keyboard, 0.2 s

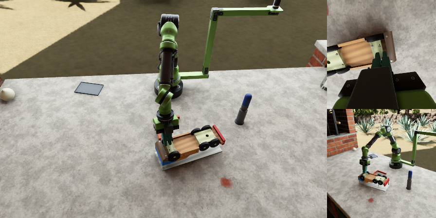R 21 809 599, 7 98 -19, -96 1 -30, 8. Camera 1685, 0 71 70, 100 -1 0

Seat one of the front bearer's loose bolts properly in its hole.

> z12
